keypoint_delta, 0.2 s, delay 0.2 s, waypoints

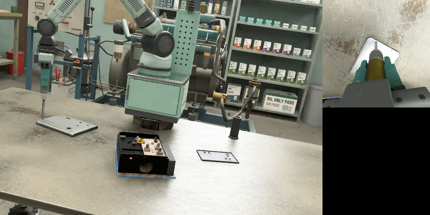R -436 328 1385, 0 100 -1, -21 1 98, 34. Camera 501, 4 26 97, 99 -14 0

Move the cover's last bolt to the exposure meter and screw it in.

R500460500498500510502500490
